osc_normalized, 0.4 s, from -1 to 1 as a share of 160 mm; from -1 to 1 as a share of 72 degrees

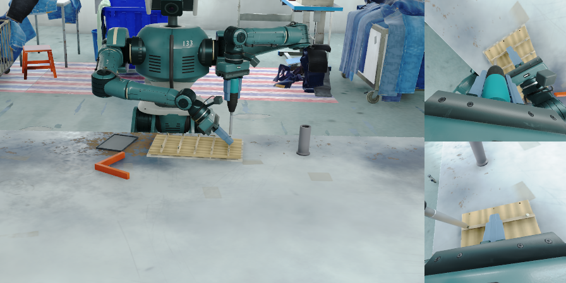R 460 212 40, 8 73 -68, 99 -10 0, 0. L 396 220 182, 1 -1 -100, 63 -78 1, 38. Base. Camera 2244 73 705, -94 4 -35, 3 100 3

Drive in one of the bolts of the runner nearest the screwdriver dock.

[0.000, 0.000, 0.000, 0.000, 0.000, 0.000, 1.00, 0.000, 0.000, -0.066, 0.000, 0.000, 0.000, 0.50, 0.000, 0.000, 0.000]
